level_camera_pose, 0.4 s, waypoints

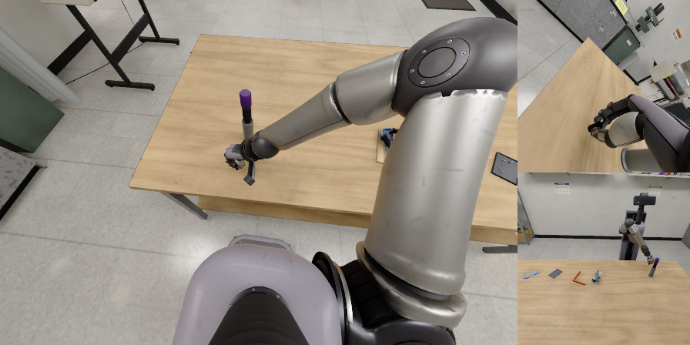R -75 516 277, 0 100 1, -88 -1 47, 5, tips 12 31 104, 20 49 105, 5 48 105, -8 36 47. Base. Head 8 64. Camera 566, 0 90 44, 100 0 0
R481629319500600501412499547005t500500500i500500500m500500500r500500500 B500500500 E500500

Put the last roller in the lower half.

R521627330500600501429499570000t501509497i499494498m500495497
